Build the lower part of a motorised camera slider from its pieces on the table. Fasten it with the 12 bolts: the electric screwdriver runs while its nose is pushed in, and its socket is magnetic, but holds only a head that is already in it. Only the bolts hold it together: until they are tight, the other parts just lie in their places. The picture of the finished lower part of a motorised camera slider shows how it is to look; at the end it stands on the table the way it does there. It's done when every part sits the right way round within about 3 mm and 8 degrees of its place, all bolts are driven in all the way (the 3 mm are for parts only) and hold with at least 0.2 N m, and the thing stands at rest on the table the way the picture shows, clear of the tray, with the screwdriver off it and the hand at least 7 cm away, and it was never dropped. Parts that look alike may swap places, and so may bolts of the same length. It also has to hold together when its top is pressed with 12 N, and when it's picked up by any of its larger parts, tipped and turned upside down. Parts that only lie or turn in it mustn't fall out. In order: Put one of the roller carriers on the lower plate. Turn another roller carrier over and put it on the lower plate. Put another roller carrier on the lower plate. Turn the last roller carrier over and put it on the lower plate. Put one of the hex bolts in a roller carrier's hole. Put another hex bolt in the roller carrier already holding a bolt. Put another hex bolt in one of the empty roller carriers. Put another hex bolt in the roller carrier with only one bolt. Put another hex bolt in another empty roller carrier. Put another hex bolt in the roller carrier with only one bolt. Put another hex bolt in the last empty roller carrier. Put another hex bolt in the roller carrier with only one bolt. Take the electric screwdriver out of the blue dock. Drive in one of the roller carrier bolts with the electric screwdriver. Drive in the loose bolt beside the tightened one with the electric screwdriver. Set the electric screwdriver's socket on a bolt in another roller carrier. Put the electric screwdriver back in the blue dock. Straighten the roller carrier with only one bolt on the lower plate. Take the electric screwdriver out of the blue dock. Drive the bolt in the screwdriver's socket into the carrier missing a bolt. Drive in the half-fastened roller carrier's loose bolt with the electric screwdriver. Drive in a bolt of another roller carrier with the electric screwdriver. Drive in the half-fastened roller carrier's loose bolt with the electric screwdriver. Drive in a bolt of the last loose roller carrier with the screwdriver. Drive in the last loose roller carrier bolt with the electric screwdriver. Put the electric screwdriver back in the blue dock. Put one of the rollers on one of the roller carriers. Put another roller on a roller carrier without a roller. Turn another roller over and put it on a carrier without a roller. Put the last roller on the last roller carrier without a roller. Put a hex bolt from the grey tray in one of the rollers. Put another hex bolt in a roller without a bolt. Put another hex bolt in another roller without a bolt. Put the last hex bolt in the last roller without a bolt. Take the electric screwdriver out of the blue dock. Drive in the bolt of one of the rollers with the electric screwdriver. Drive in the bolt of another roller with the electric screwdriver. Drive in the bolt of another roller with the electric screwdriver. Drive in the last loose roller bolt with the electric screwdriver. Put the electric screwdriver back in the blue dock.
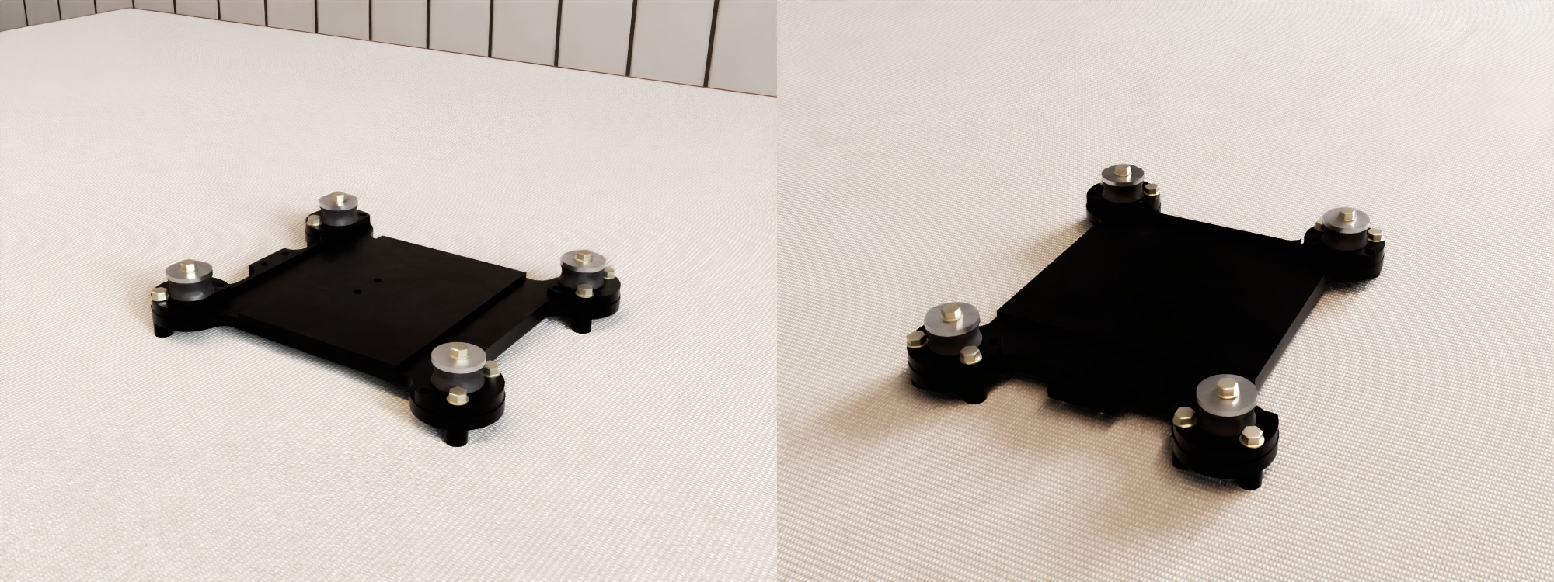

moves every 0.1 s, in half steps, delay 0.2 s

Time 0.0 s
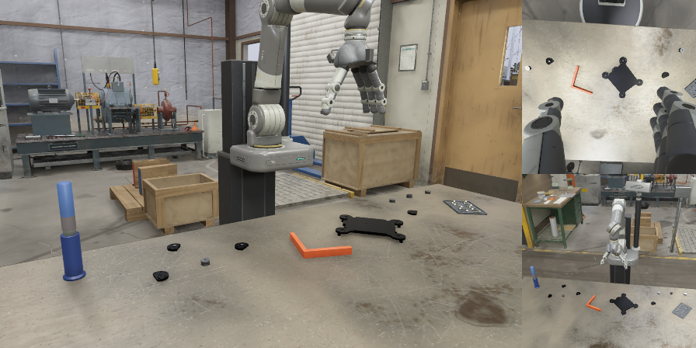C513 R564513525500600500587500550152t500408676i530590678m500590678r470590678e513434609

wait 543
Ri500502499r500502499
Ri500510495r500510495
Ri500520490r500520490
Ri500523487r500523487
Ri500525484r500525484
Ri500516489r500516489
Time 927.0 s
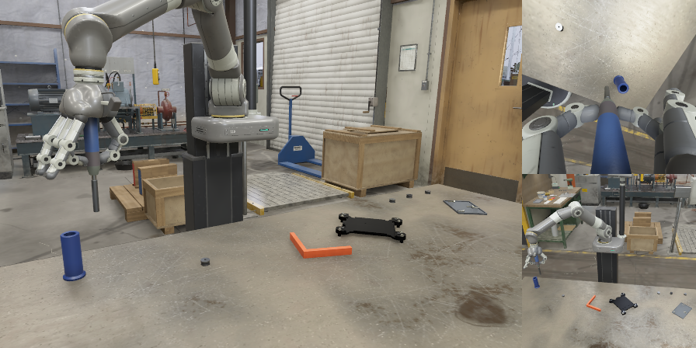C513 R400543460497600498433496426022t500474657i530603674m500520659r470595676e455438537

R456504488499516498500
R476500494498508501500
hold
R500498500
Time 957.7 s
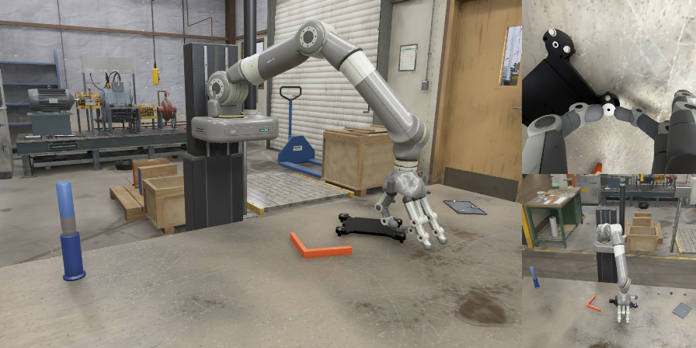C513 R599599508500600502556501417015t500480658i530613667m500518659r470609669e542465556

Rt500497500i500501499m500503500r500497502
Rt500496500m500504500r500499501
Ri500503498r500503498
Ri500507494r500510493
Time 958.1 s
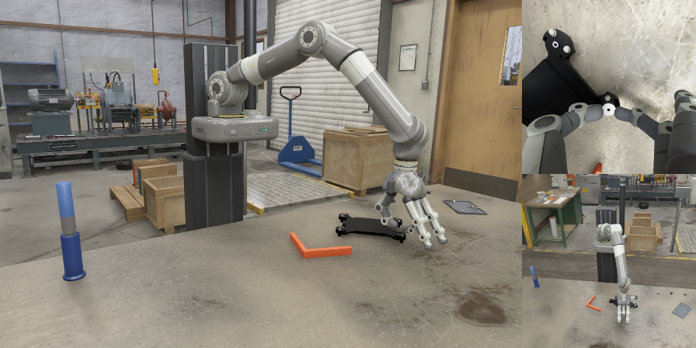C513 R599599508500600502556501417017t500479658i530613667m500519659r470610669e542465556

Ri500509493m500501501r500508494
Ri500508493r500506496
Rt500499500i500506495r500505496
Rr500506495
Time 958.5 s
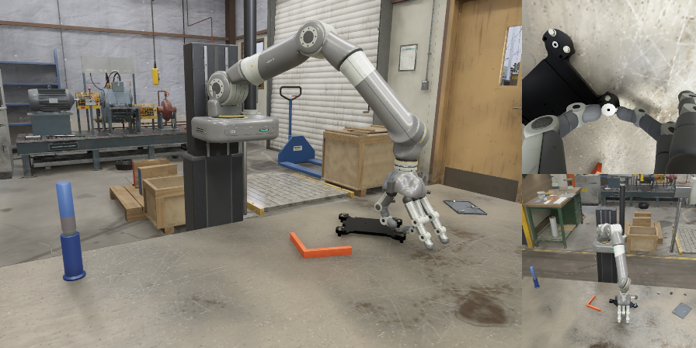C513 R599599508500600502556501417023t500476658i530620661m500522660r470616665e542465556

Ri500504497r500507493
Ri500502498
Rr500504497
Rr500505496
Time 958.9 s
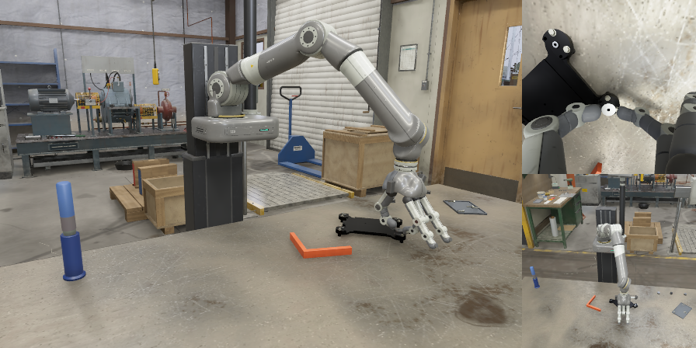C513 R599599508500600502556501417024t500475658i530624658m500522660r470621660e542465556

hold
hold
hold
hold
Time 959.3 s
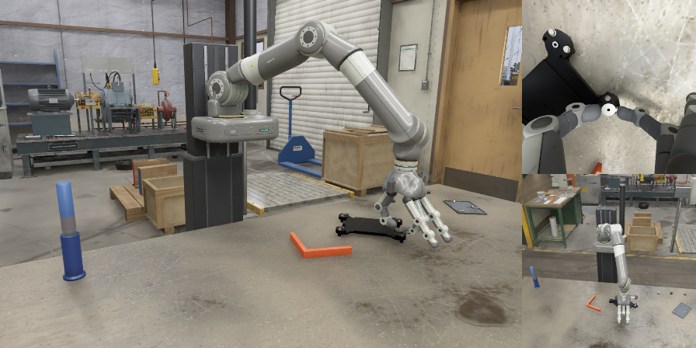C513 R599599508500600502556501417024t500475658i530624657m500522660r470624658e542465556

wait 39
R500494500
R498478501
R503464513500498500500
R510458536500496500500
R516462562500492500500t500498500m500502500
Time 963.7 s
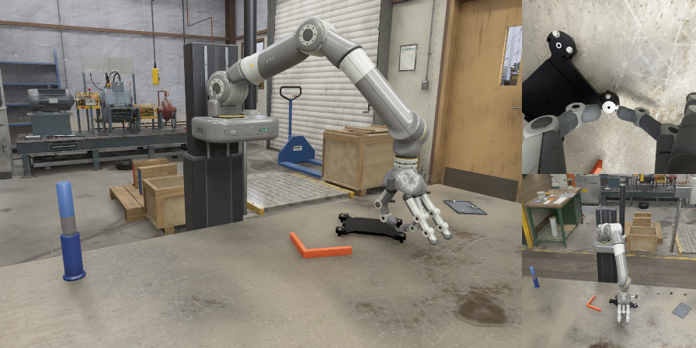C513 R599594508500600501557501418024t500475658i530624657m500522660r470624658e541461557

R524468582500488500500e511462553
R528476592498486501500
R528482595497486500500
R526488596499486498500
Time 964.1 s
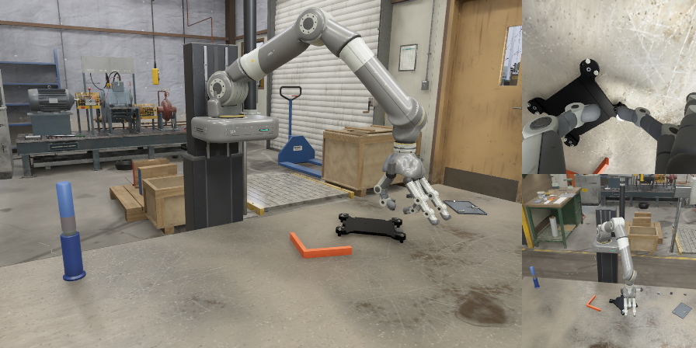C513 R604587525501600501563500423027t500474658i530624657m500524660r470624658e543453568

R526492596500486500500
R529498596500488500500
R529500596500486500500
R524502597500486500500
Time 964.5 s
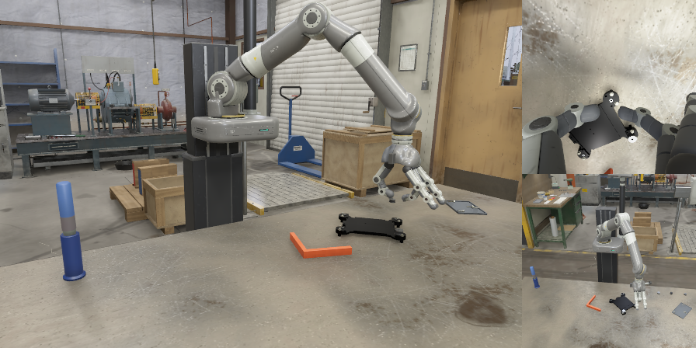C513 R609585544501600500570499429027t500474658i530624657m500524660r470624658e544449576

R526502596499486498500
R527504597499486498500
R526508596499486498500
R525514594499486498500
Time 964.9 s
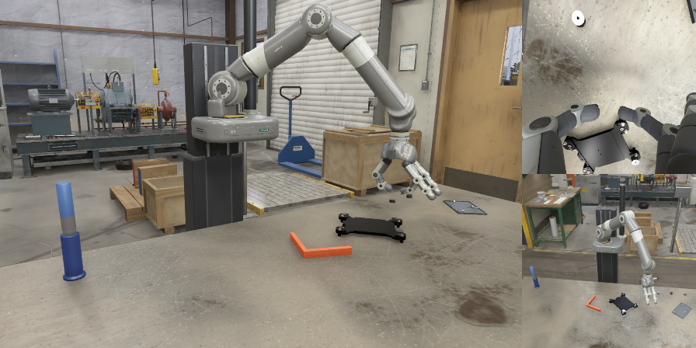C513 R617586568502600499578498438027t500474658i530624657m500524660r470624658e548447590

R525520594499488498500
R524522590500488500500
R520524580500488500500
R519520563499490498500
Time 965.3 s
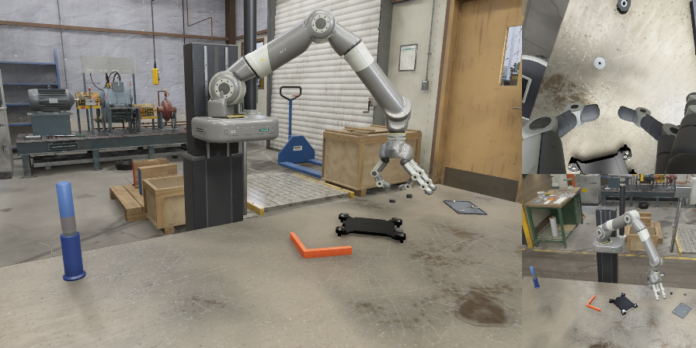C513 R622590587503600498583497445027t500474658i530624657m500524660r470624658e551449599

R511514541
R504506520502498499500
R501502504502498499500
R500500500
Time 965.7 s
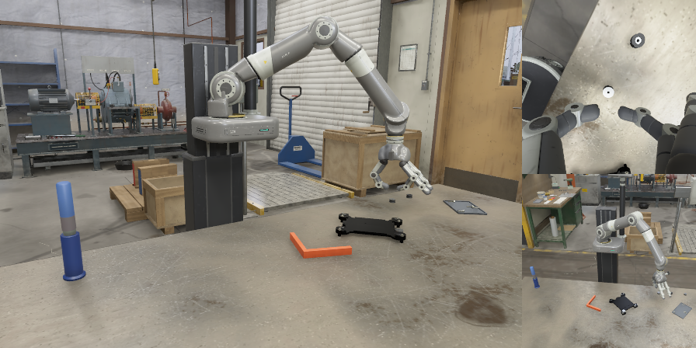C513 R625594599503600498587496450027t500474658i530624657m500524660r470624658e554453606

hold
hold
hold
hold
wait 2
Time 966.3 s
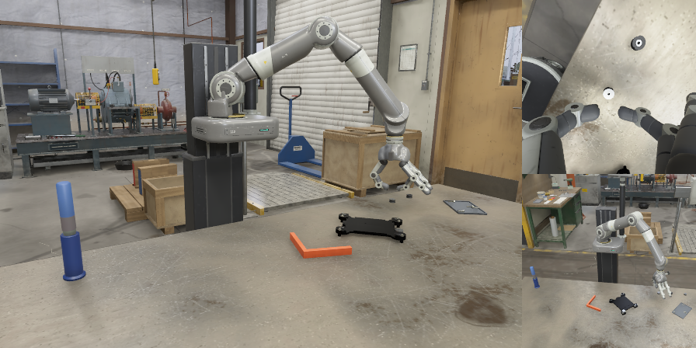C513 R625594599503600498587496451027t500474658i530624657m500524660r470624658e554453606

R501504502
R504514505
R505524509
R506530510
R505530509
R501524504
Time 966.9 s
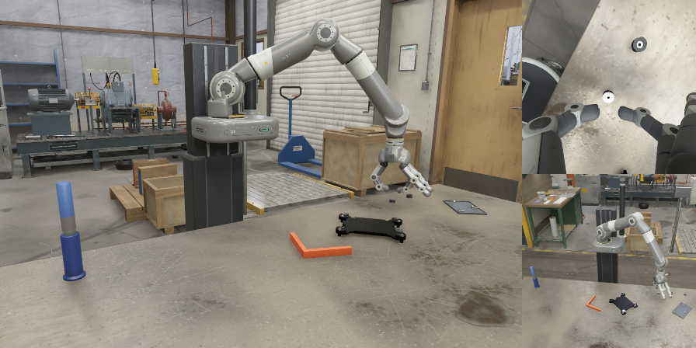C513 R626597600503600498587496451027t500474658i530624657m500524660r470624658e556456607

R500518500
R500516500
R500512500
hold
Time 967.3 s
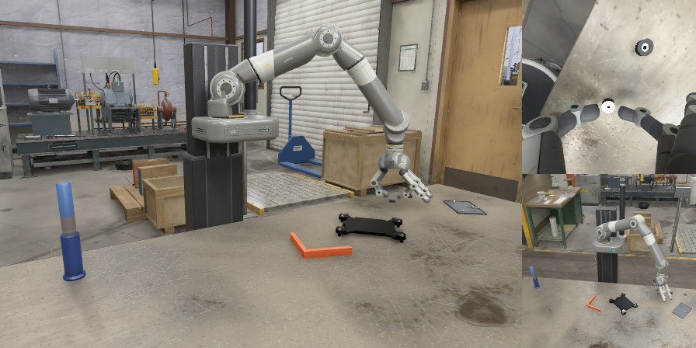C513 R627603601503600498587496451027t500474658i530624657m500524660r470624658e558461607

hold
Rt500504500m500496500r500501499
R500500500t500506500m500489500
hold
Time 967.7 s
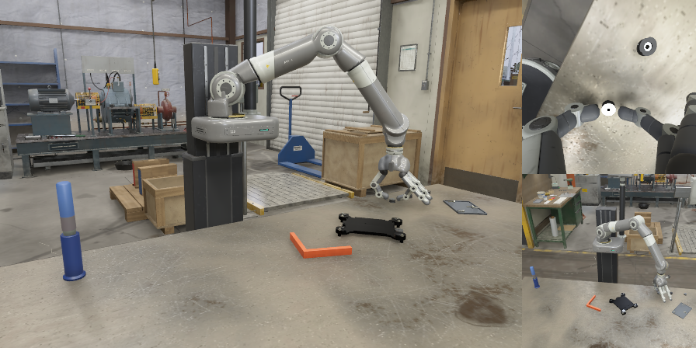C513 R627604602503600498587496451027t500474658i530624657m500524660r470624658e558461607

Rt500504500m500495500
Rt500499500m500499499
Rt500500498i500497503m500496497r500499500
Ri500493506r500497503
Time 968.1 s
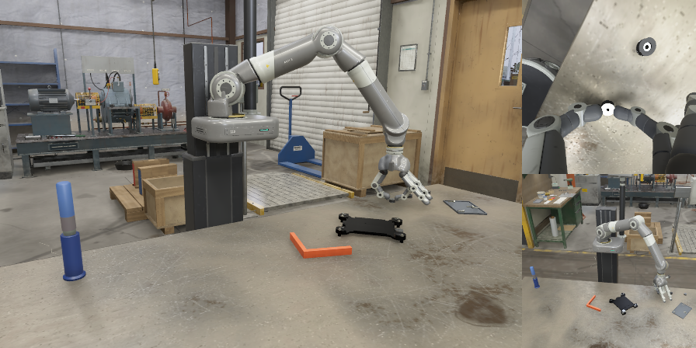C513 R627604602504600498587496451016t500478658i530624657m500517661r470623659e558461607

Rt500502499i500493506r500496503
R500500500m500497499r500497502
Ri500495504
Rr500494504
